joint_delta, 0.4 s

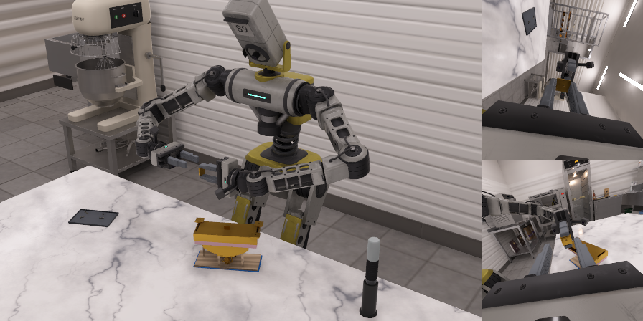R joints 44 51 -60 104 -26 44 -92, 410 -43 256, 0 100 0, 100 0 0, 44. L joints 65 52 -86 104 -10 36 -17, 417 25 243, 2 -100 -8, -5 -8 100, 25. Torso joints 413. Base. Camera 1642 1181 1031, -71 -58 -41, -63 78 -2

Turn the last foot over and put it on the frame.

R504502500504499498506500 L698470356454287516616490 B500500500
